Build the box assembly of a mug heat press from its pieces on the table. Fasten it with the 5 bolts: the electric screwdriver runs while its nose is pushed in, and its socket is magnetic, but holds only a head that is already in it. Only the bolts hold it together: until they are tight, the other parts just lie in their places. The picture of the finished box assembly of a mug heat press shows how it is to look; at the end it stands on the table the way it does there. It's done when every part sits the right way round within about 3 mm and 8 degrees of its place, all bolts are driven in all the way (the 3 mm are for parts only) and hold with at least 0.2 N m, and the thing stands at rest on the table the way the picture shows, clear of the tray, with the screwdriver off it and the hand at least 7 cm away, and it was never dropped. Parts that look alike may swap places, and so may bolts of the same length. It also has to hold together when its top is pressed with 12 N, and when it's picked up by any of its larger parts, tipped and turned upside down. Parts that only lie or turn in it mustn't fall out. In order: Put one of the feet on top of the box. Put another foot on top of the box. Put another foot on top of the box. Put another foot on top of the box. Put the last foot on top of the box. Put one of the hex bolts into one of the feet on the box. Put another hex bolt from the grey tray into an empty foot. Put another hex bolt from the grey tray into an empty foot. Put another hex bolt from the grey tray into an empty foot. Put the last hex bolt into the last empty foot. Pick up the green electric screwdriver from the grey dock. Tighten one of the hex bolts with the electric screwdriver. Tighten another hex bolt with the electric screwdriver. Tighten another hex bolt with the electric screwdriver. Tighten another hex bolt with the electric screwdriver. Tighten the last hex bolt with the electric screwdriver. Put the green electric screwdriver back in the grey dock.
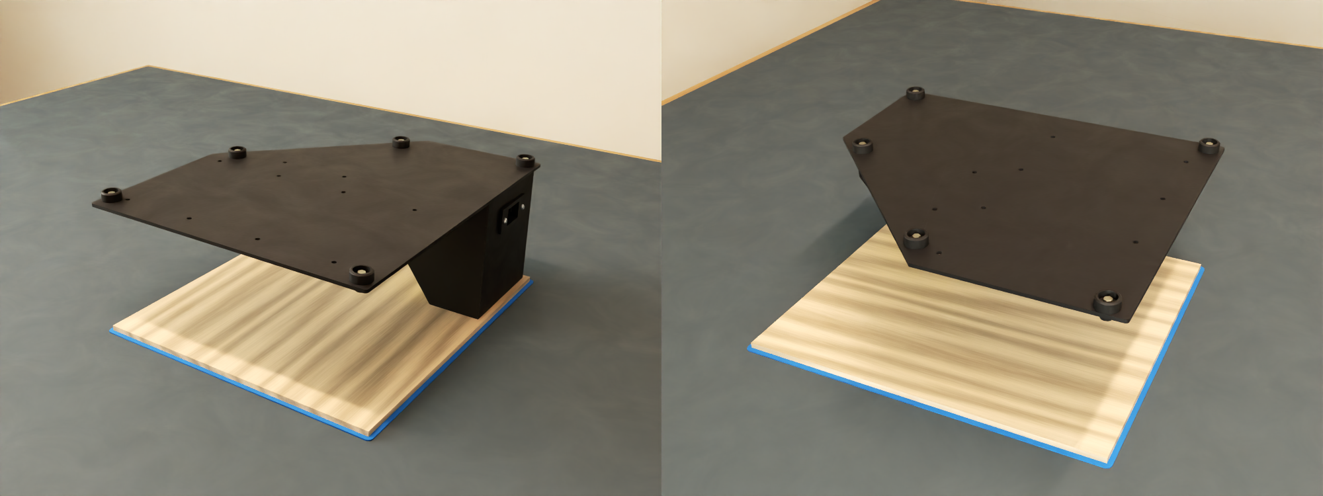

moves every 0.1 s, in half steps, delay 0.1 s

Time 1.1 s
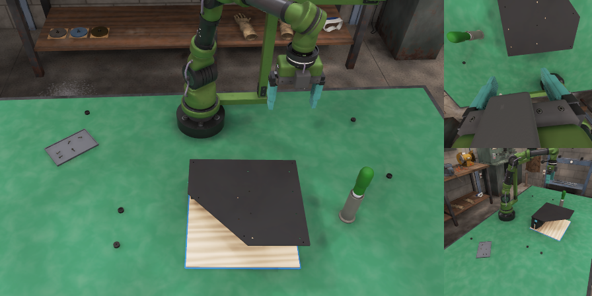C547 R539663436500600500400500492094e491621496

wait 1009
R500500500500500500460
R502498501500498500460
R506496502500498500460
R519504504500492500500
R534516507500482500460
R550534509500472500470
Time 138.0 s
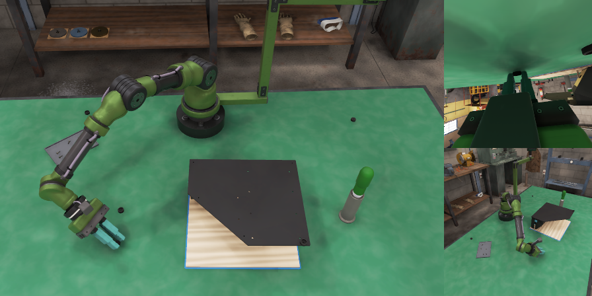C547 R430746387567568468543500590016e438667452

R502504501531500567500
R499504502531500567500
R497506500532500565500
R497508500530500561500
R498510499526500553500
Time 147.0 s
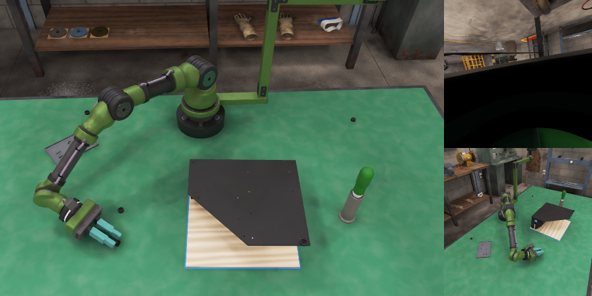C547 R428745388585534459543501590017e425682457

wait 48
R502498501502498501500
R503492502502496501500
R511482508503490507500
R523474516504480515500
R536466528507468525500
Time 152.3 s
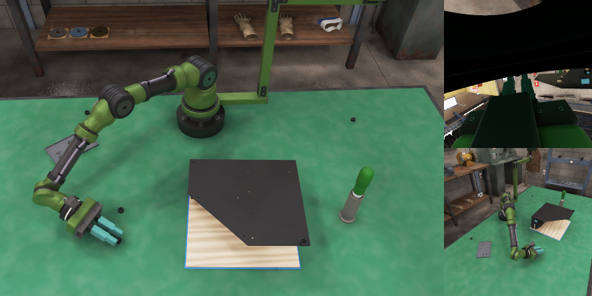C547 R430742389586538465538501593017e426680457

R546462538508458533500
R554458548507450542500
R559456555503444547500
R564456558501440547500
R565458561495438548500
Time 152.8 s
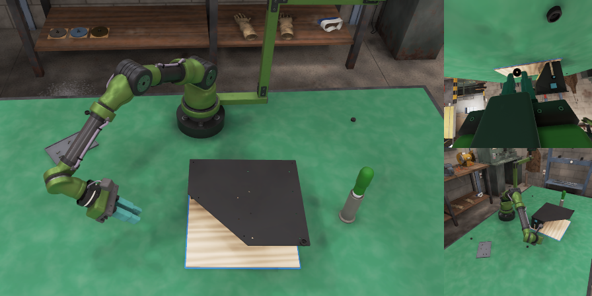C547 R444732401573569502495502600017e440659455

R560458560489438546500
R557456558485440546500
R554456558479440544500
R555458561475440541500
R553466560472442536500
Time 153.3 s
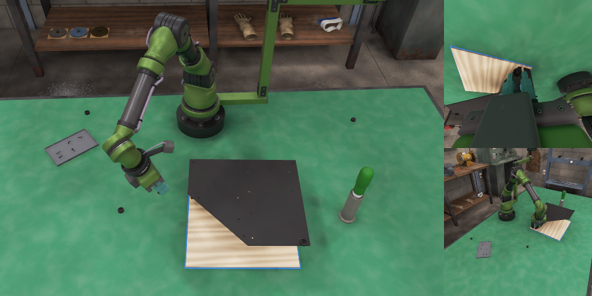C547 R460720418530594519441502581017e465633469

R552474557467442533500
R550478553465442529500
R548480549463444525500
R545486544466450517500
R538494537471458513500
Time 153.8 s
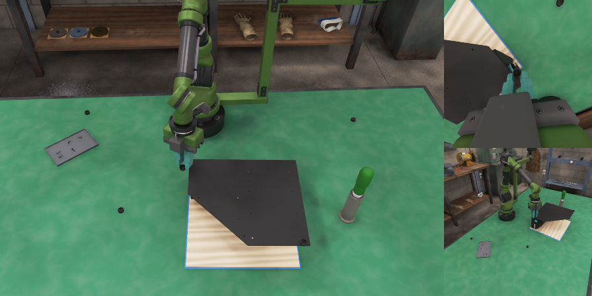C547 R473714432498600492408501539017e479619501

R527498527479470509500
R519500518485480504500
R510502510492490501500
hold
hold
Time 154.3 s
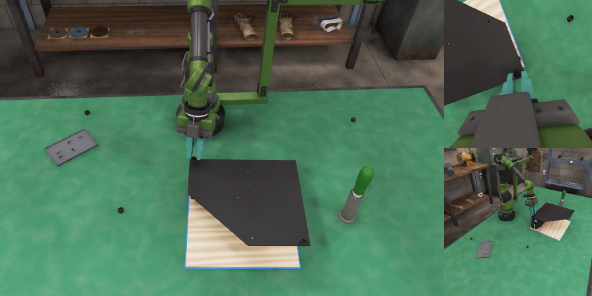C547 R479714438495597476402500519017e480619519

hold
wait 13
R499500502
R499506504
R497512508
R496520509
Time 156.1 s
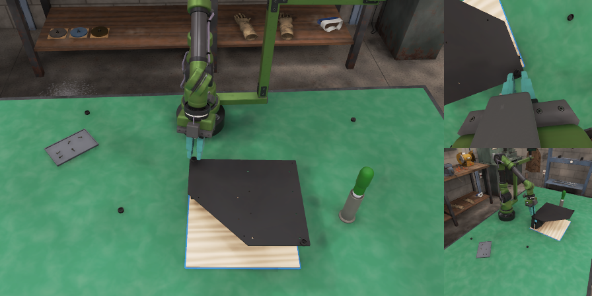C547 R479714438495597476402500519017e480619519

R496522509
R499516504
R500510503
hold
hold
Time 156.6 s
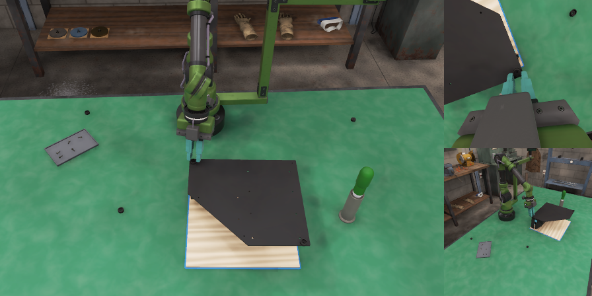C547 R478718440495597476402500519017e480619518

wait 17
R500502500502498501512
hold
R500502500501500498500
hold
R500500500500500500500
hold
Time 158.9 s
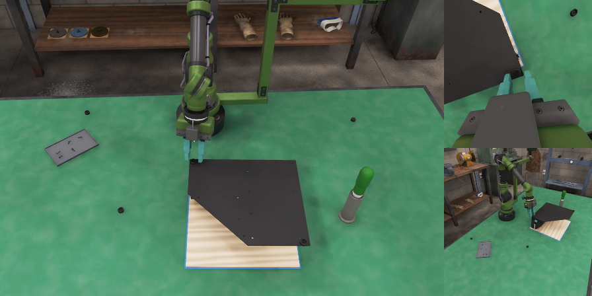C547 R478718440496597476402500518029e480619518

hold
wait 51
R500494500
R502484501500500500506
R495474497
R483468490503498500500
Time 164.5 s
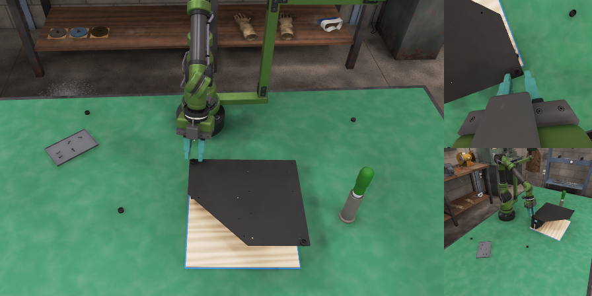C547 R478717440495597476402500518029e480619519

R461472482506494499500
R441484472508492499500
R427506465508490499500
R420528460510488500500
R419546459510488500500
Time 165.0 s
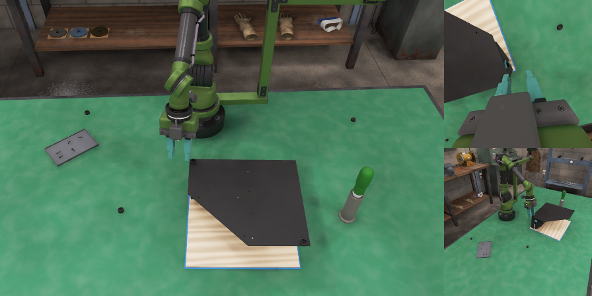C547 R466712434498598481401500513035e479618512

R419558462510490500500
R422566464510490500500
R424570465510488500500
R422570464509488501500
R422570464509490501500
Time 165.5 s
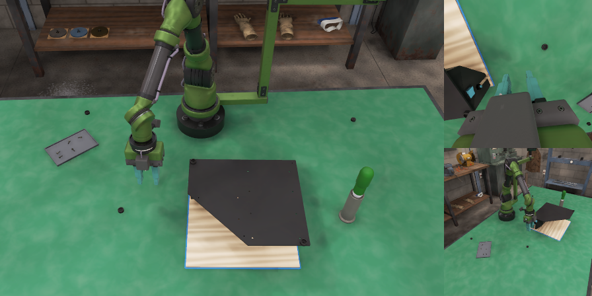C547 R445728424500600492400500502035e472624484

R427566468507490500500
R435558471507490500500
R453542476504494501500
R473528483503496502500
R485516490
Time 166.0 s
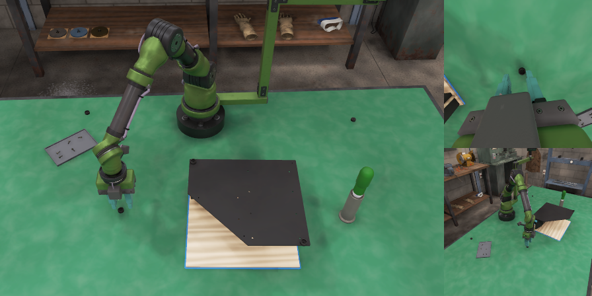C547 R426744415501600500400501493035e460637465

hold
hold
hold
hold
hold
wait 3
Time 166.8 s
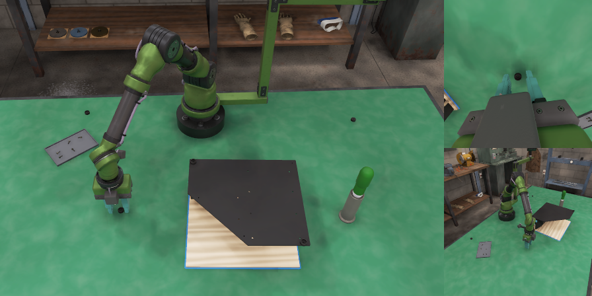C547 R425746414500600500400500492035e459639463

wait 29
R501502498
R501506498
R501514498
R502518497
R502516497
R501510496
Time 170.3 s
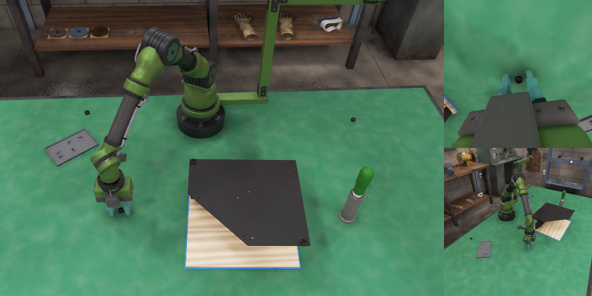C547 R425749414500600500400500492035e458640462

hold
R500502500
R500500500500500500465
R500500500
hold
hold
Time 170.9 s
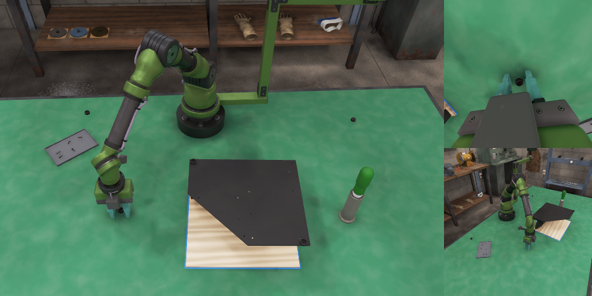C547 R425750413500600500400500492025e458641461

hold
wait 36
R503494500
R507486500500504500500
R520472497500512500500
R535460493500520500500
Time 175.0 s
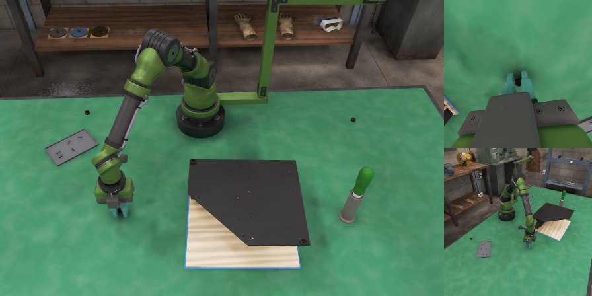C547 R426749413500600500400500493017e459640462

R555446488500530500500
R573438488501538498500
R583436483501544498500
R587438481500548500500
R589440482500550500500
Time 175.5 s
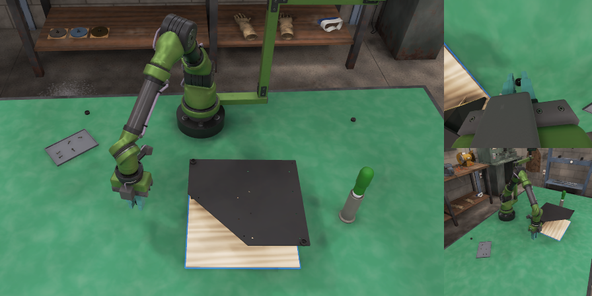C547 R442734410500600500403500523017e471632467

R588440487500550500500
R587442489500550500500
R587446486500550500500
R579456485501546498500
R568464487501540498500
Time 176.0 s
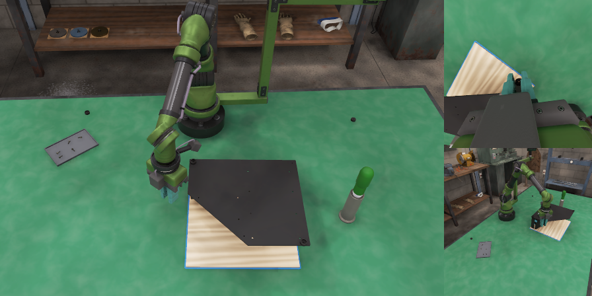C547 R466718406499600500424500565017e483627475

R551478490498532499500
R535490493498522499500
R520498497500510500500
hold
R500500500500500500500
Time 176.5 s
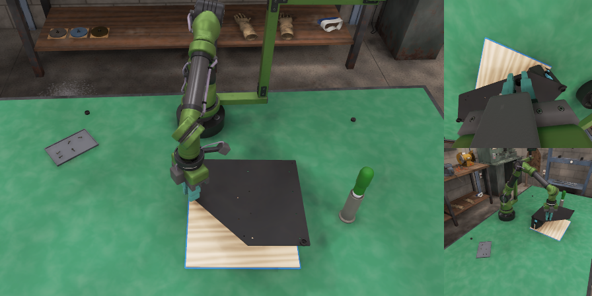C547 R478712404500600500443500582017e487627476

hold
hold
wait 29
R503502500
R504510501
R508520503
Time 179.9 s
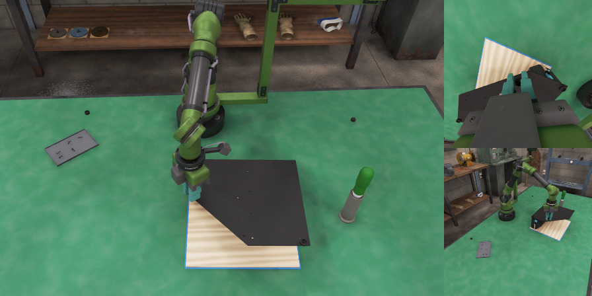C547 R479713404500600500443500582017e487627476

R509526504
R509526504
R506518502
R503510500
hold
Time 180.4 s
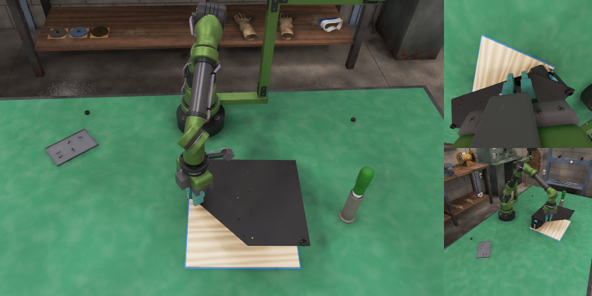C547 R481719405500600500443500582017e488628475

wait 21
R500502500500500500515
R500502500500500500512
hold
hold
hold
hold
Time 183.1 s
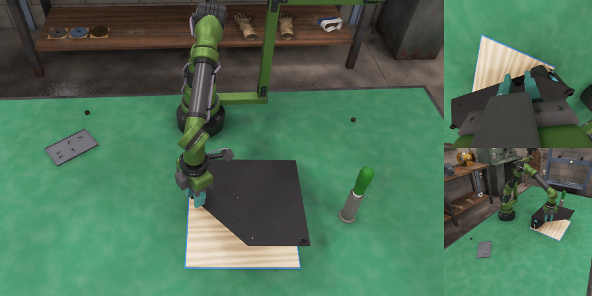C547 R481719405500600500443500582028e488628475

hold
hold
hold
hold
hold
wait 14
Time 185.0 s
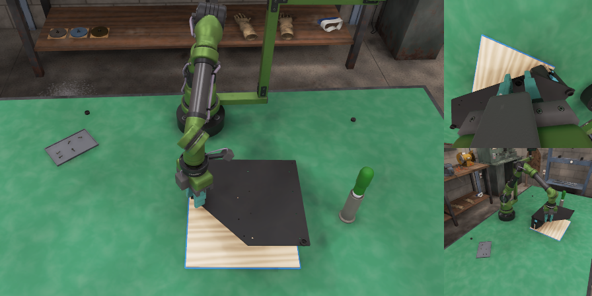C547 R481719405500600500443500582029e488628475

hold
hold
hold
hold
hold
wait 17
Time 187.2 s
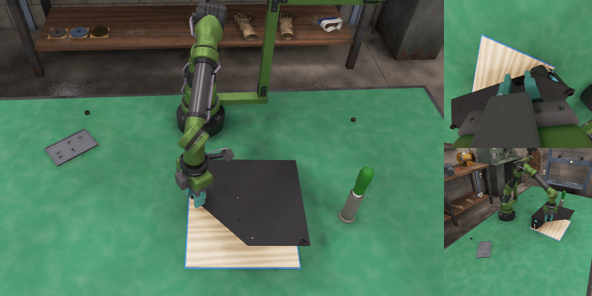C547 R481719405500600500443500582029e488628475

hold
hold
hold
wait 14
R502496501
R502488501500500500506
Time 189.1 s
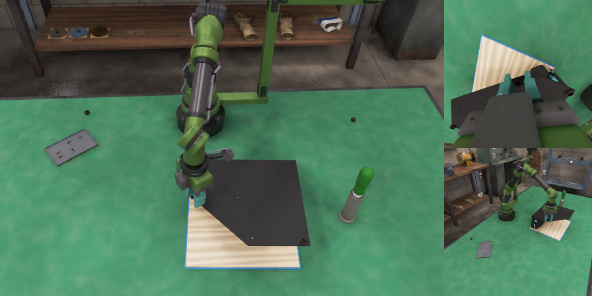C547 R481719405500600500443500582029e488628475

R495480504500504500500
R484476508500510500500
R472476519500520500500
R456480530500530500500
R441490541500540500500
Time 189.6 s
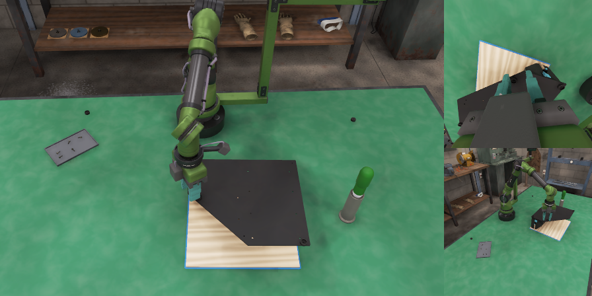C547 R476713408500600500452500588035e487626478

R427504551500550500500
R419516555500558500500
R412522555500560500500
R412524555500560500500
R414524559500560500500
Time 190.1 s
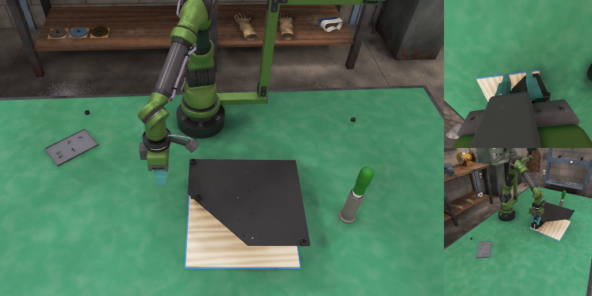C547 R455716422500600500501500600035e482623485

R415522564502560501500
R415522567502560501500
R419522568500560500500
R424522568500562500500
R426524572502562501500
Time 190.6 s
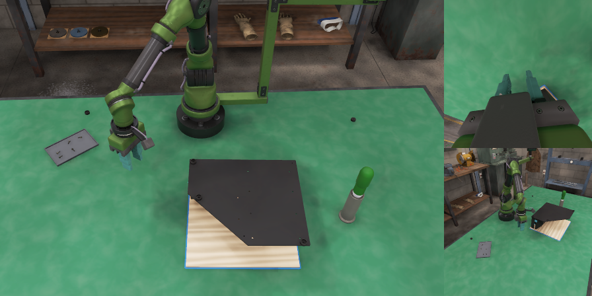C547 R432722440500600500555500583035e477622487

R428528576502560501500
R430528580500560500500
R432524581499562502500
R435522581499562502500
R436522582502560501500
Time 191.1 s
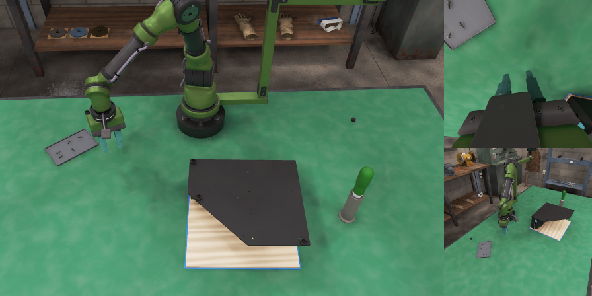C547 R413729461500600499592500538035e471624484

R437524585502560501500
R440526587500560500500
R446526589500560500500
R449526592502560501500
R451526593502560501500
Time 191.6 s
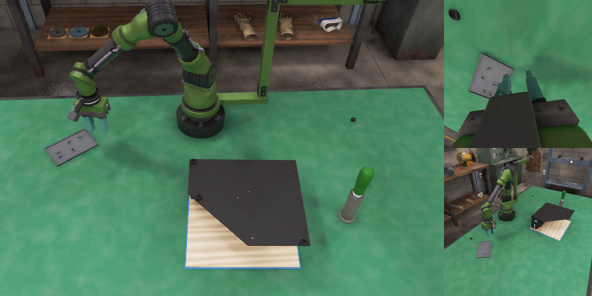C547 R397736485500600500598500482035e458629477

R452524594500560500500
R451522595499560502500
R453522597500558503500
R459520589502552501500
R468516573500542500500
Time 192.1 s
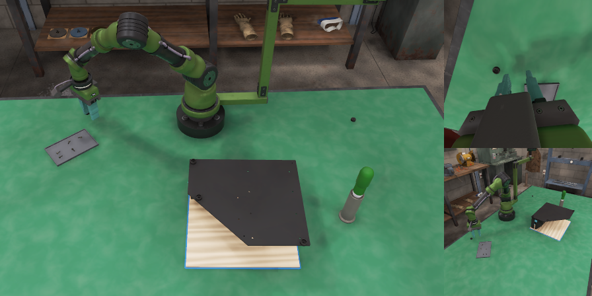C547 R384743511500600500573500432035e439639477

R477512553500530500500
R487508532502520501500
R494504515502512501500e489514495
hold
hold
